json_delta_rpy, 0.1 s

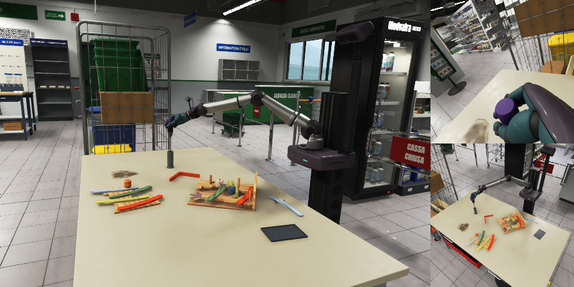R 767 -466 272, 79 30 -53, 34 -94 -3, 2, tips 15 38 123, 24 55 125, 6 55 125, -10 44 56, -22 41 51. Base. Camera 1203 1310 573, -38 -90 -22, -92 39 3

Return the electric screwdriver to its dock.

{"arm": {"position": {"x": 0.6, "y": 0.0, "z": -9.3}, "grip": 0.00}}
